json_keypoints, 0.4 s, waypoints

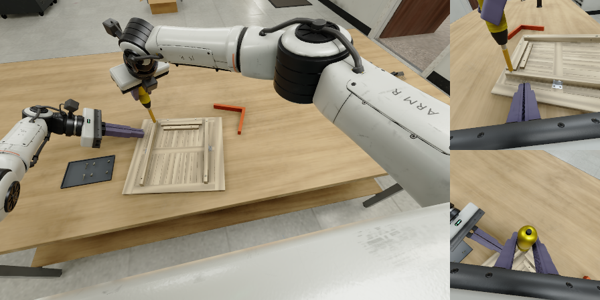R 668 142 164, 53 30 -80, 50 -87 0, 32. L 627 194 28, 14 -81 -57, -99 -17 0, 2. Base. Head -12 55. Camera 141 -15 540, 56 -12 -82, -21 -98 0
{"right": {"points": [605.3, 105.3, 259.4, 655.3, 164.2, 163.9, 681.5, 118.8, 164.0]}, "left": {"points": [610.2, 291.9, 95.4, 616.3, 192.5, 27.6, 637.7, 196.2, 27.6]}, "base": [0.0, 0.0, 0.000], "head": [-0.209, 0.959]}

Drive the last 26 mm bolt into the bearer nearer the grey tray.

{"right": {"points": [599.3, 106.3, 332.7, 657.3, 150.1, 236.7, 667.2, 132.7, 236.8]}, "left": {"points": [605.4, 290.7, 111.1, 613.8, 191.3, 43.5, 633.4, 194.9, 43.6]}}
